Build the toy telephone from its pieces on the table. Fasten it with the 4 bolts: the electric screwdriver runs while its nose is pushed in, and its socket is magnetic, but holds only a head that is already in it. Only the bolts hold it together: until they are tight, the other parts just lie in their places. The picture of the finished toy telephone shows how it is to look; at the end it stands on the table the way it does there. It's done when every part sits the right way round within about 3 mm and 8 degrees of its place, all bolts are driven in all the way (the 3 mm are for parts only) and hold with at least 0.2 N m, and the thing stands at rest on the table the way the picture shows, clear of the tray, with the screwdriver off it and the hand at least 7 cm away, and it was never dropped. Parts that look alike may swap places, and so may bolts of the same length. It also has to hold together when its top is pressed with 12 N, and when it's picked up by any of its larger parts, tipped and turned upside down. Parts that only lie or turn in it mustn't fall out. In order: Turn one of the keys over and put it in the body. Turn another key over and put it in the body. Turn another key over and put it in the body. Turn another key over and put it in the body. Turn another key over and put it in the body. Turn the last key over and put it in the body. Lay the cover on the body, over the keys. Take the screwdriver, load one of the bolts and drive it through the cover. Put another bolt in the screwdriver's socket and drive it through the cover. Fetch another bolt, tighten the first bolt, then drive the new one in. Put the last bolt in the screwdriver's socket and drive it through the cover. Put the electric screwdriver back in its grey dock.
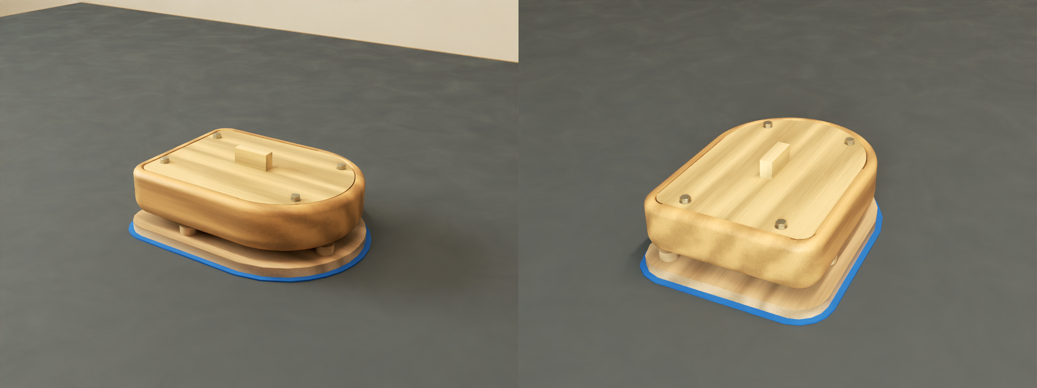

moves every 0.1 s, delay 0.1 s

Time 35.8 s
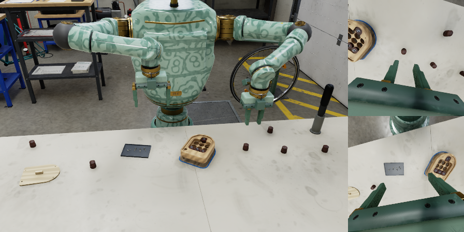C532 R482637490500600500599500512110e411572496 L580658487500600500599500511038e628581537

L495527501
L497518501
L498510501
hold
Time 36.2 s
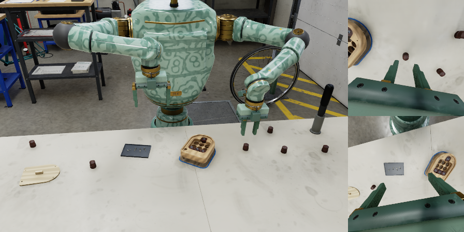C532 R482637490500600500599500512110e411572496 L578669487500600500599500511038e626587534

hold
hold
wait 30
L500501500
L500505500
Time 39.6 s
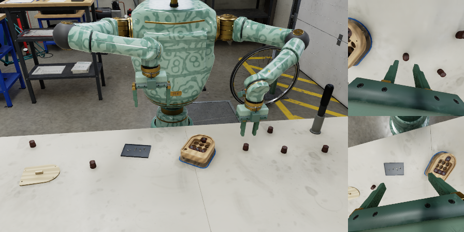C532 R482637490500600500599500512110e411572496 L578669487500600500599500511038e626587534

L500510500
L500516500
R501500500500501499460 L500520501e496507495
R506500500501503497460 L500519501
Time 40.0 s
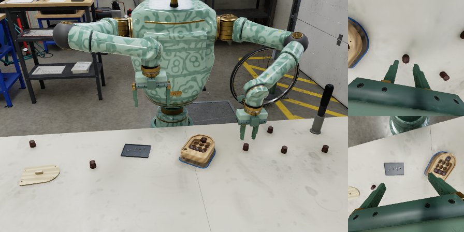C532 R482637490501600500599499512108e411572496 L578675487500600500599500511038e626590533

R513500500503507493460 L500516500
R523500499505512489460 L500514500
R531501497506516485460 L500512500
R537501496507519481484 L500508500
